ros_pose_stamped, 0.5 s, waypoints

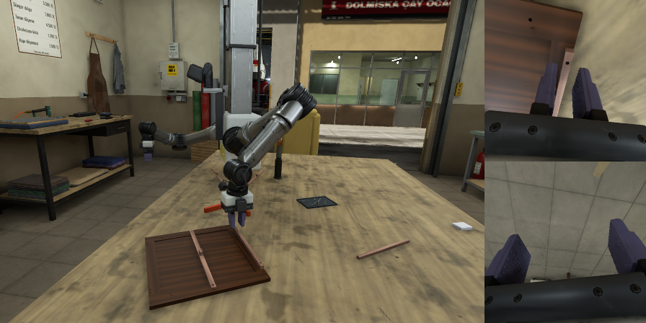R 491 -197 841, 0 0 -100, 0 100 0, 94. L 113 613 809, 0 0 -100, -98 -18 0, 22. Base. Camera 261 1446 1235, -19 -95 -25, -98 19 2
right_pose: {position: {x: 0.4909, y: -0.1972, z: 0.8412}, orientation: {x: 0.001, y: -1.000, z: 0.001, w: 0.001}}
right_gripper: {position: 0.0940}
left_pose: {position: {x: 0.1130, y: 0.6130, z: 0.8089}, orientation: {x: 0.767, y: -0.642, z: 0.001, w: 0.001}}
left_gripper: {position: 0.0221}
base: {forward: 0.0000, left: 0.0000, turn_left: 0.000}

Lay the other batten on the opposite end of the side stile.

right_pose: {position: {x: 0.4911, y: -0.1974, z: 0.8414}, orientation: {x: 0.001, y: -1.000, z: 0.001, w: 0.001}}
left_pose: {position: {x: 0.1190, y: 0.5866, z: 0.8167}, orientation: {x: 0.767, y: -0.642, z: 0.002, w: 0.002}}
base: {forward: 0.0001, left: 0.0000, turn_left: 0.000}
